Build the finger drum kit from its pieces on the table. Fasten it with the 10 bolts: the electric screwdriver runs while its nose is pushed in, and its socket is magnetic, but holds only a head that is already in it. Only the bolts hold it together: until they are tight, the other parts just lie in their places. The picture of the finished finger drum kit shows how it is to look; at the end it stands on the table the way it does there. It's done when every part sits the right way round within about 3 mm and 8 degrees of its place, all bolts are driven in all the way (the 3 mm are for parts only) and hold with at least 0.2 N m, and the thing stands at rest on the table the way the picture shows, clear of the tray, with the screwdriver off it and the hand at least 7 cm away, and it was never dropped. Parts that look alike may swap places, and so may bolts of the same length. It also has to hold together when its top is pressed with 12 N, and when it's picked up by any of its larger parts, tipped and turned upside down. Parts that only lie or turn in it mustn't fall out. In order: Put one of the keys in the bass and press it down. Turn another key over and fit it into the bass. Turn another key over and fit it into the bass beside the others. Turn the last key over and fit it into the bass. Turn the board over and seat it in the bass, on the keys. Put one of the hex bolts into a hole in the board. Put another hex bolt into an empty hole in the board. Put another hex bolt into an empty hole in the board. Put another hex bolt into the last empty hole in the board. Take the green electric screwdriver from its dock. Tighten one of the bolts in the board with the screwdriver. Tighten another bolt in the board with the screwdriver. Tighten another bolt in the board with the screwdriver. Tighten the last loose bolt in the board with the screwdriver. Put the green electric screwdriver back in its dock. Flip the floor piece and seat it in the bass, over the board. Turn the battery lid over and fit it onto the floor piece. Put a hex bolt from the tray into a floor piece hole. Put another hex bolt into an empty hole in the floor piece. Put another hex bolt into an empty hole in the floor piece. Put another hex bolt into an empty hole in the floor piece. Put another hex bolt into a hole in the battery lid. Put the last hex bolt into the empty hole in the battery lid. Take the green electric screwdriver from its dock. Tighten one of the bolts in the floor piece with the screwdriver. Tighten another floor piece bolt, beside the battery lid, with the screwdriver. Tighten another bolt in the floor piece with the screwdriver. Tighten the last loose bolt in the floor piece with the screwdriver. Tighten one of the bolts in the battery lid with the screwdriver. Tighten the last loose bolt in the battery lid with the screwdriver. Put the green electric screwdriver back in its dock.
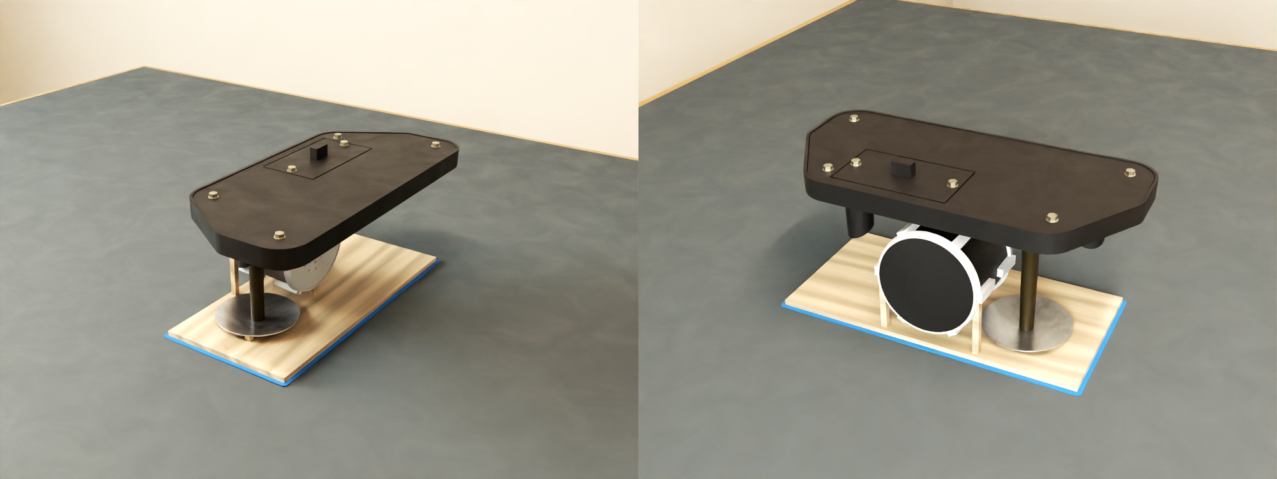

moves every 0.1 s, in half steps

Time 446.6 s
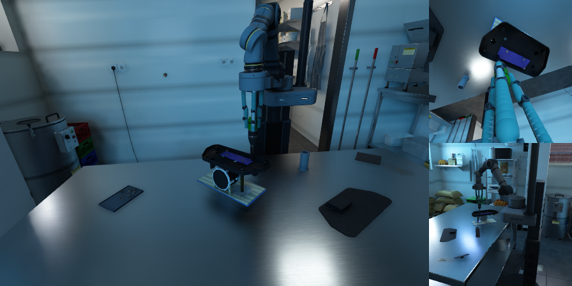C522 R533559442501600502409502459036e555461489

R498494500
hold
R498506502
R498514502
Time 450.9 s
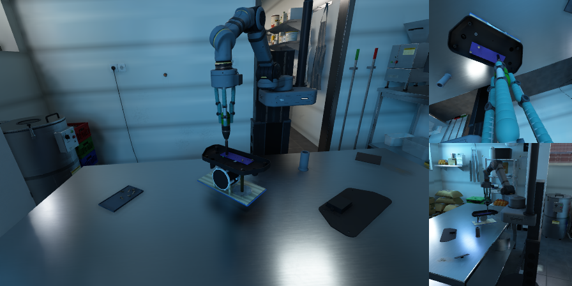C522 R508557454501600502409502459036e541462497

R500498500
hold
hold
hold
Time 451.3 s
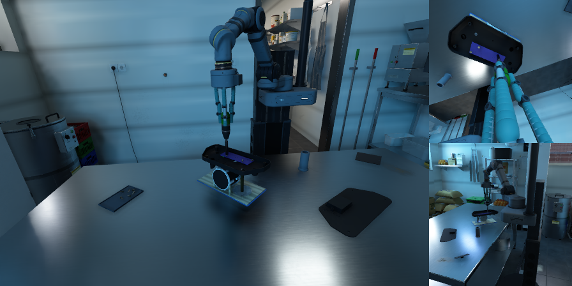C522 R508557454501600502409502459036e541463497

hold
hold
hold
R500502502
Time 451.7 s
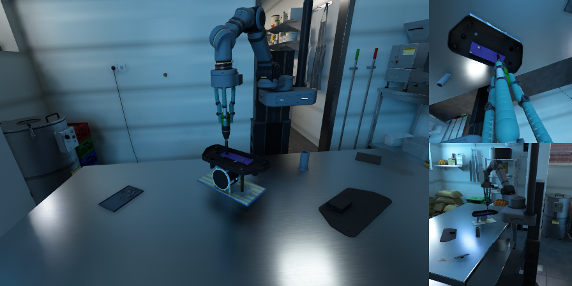C522 R508557454501600502409502459036e541463497

R500506502
R502508502502500500500
R502508500
R502508502
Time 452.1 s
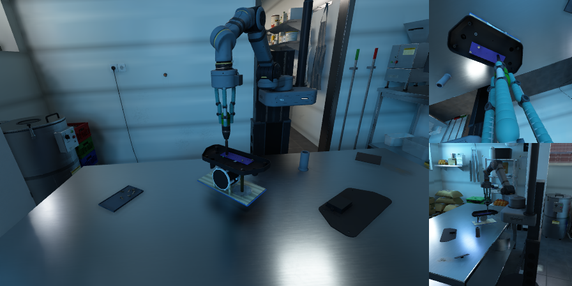C522 R508557454501600502409501459036e541463496

R501508504
hold
R498508502
hold
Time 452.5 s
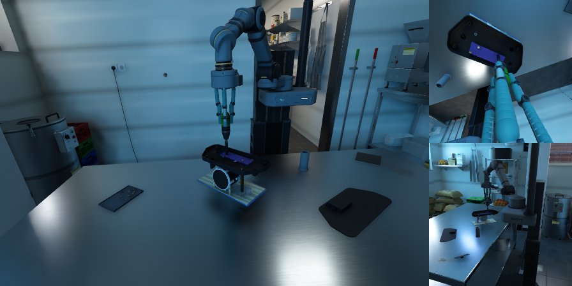C522 R508558455501600502409501459036e541463496

R498508500
R500506500
R502508498
R504508499
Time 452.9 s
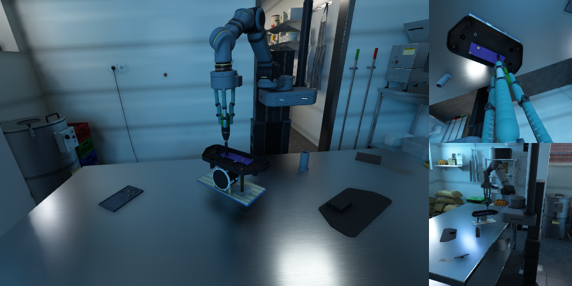C522 R508558454501600502409502459036e541463496

R506508501
R505508503
R503508506
hold
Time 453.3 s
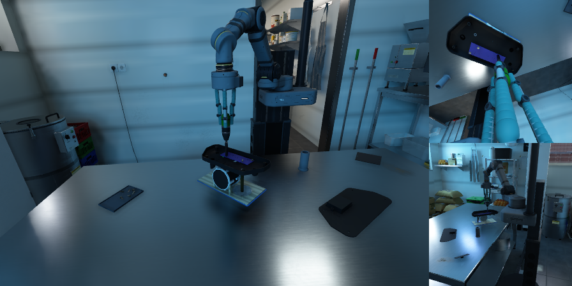C522 R508559454500600502409500459036e541463496

R501508504
R500510502
hold
hold
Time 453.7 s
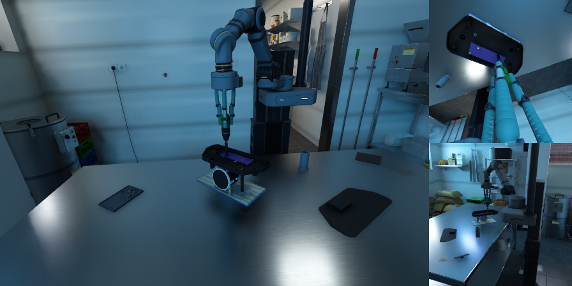C522 R508559454500600502409501459036e541463496

hold
hold
hold
hold
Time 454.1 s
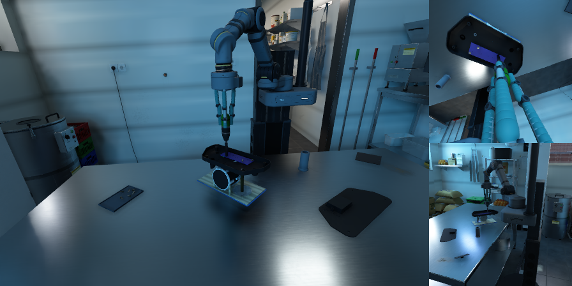C522 R508559454500600502409501459036e541463496

hold
R502508502
hold
R502510502
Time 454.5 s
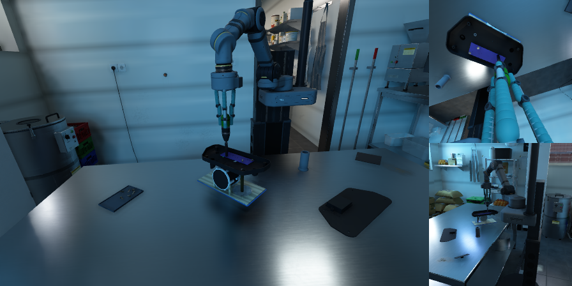C522 R508559454500600502409501459036e541463496

hold
hold
hold
hold
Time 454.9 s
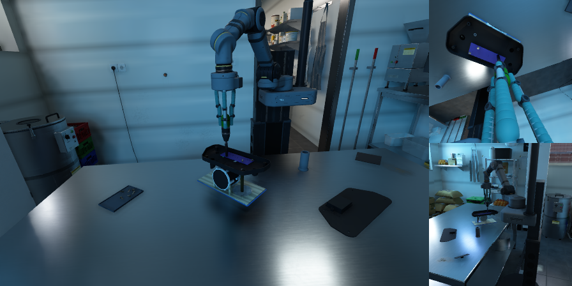C522 R508560454500600502409501459036e541463496

R502510502
hold
hold
R503508504
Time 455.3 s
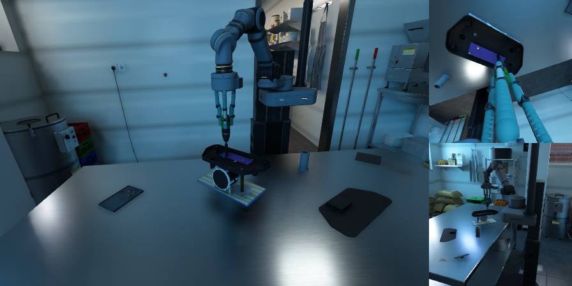C522 R508560454500600502409501458036e541463496

hold
hold
R502510502
hold
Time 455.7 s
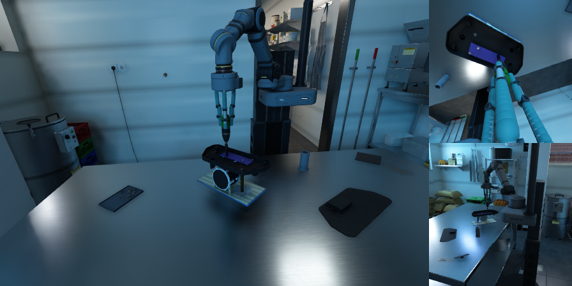C522 R508560454500600502409501459036e541463496

hold
hold
hold
hold
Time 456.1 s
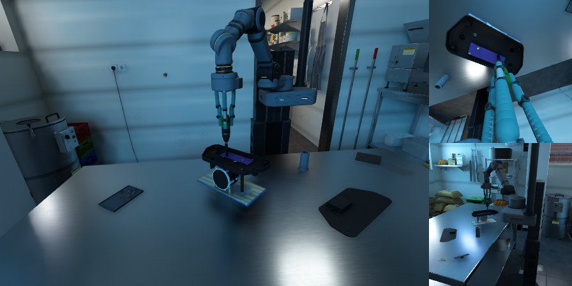C522 R508560454500600502409501459036e541463496

hold
Re504502491
R500508502
R502500502
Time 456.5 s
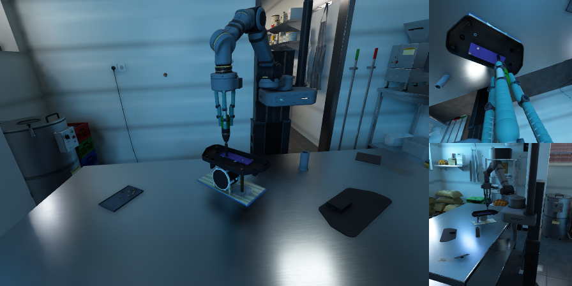C522 R508560454501600502409501459036e541463495

R502494502
R502496502
R502502502
R502508502
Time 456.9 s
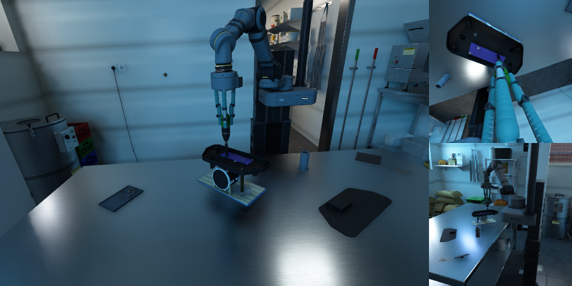C522 R508559454501600502409501459036e542463495

R502516502
R500516502
hold
hold
